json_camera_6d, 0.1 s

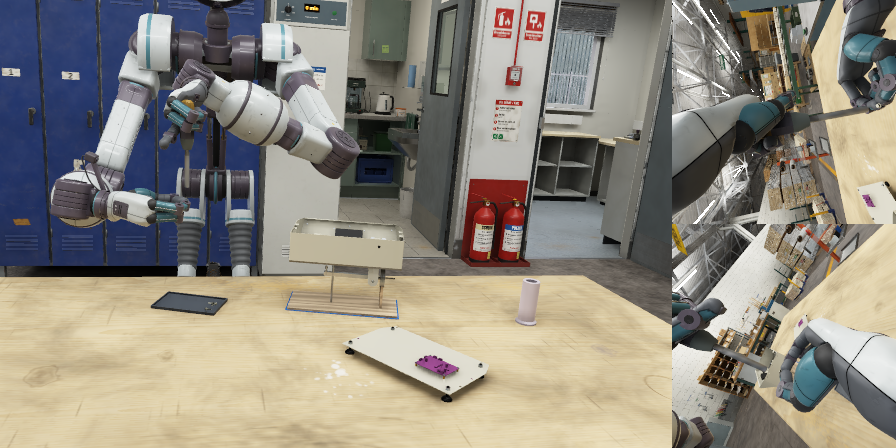R -338 -46 1371, 82 -6 56, 54 37 -76, 0, tips 25 49 133, 28 65 136, 9 54 86. L -275 -200 1299, 68 58 -44, 57 -5 82, 0, tips 85 -118 98, 31 -45 89, 7 -50 80. Base. Camera 532, 6 -97 -24
{"right": {"position": [-0.338, -0.046, 1.371], "rotation": [0.159, -0.929, -0.334, 0.544, 0.365, -0.755], "gripper": 0.000, "thumb": [0.025, 0.049, 0.133], "index": [0.028, 0.065, 0.136], "middle": [0.009, 0.054, 0.086]}, "left": {"position": [-0.275, -0.200, 1.299], "rotation": [-0.456, 0.811, 0.366, 0.572, -0.048, 0.819], "gripper": 0.000, "thumb": [0.085, -0.118, 0.098], "index": [0.031, -0.045, 0.089], "middle": [0.007, -0.050, 0.080]}, "base": [0.000, 0.000, 0.000]}

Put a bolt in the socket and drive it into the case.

{"right": {"position": [-0.338, -0.046, 1.371], "rotation": [0.159, -0.929, -0.334, 0.544, 0.365, -0.755], "gripper": 0.000, "thumb": [0.025, 0.051, 0.132], "index": [0.028, 0.063, 0.135], "middle": [0.009, 0.054, 0.086]}, "left": {"position": [-0.275, -0.200, 1.299], "rotation": [-0.459, 0.809, 0.368, 0.572, -0.048, 0.819], "gripper": 0.000, "thumb": [0.083, -0.117, 0.099], "index": [0.031, -0.046, 0.085], "middle": [0.008, -0.052, 0.075]}, "base": [0.000, 0.000, 0.000]}
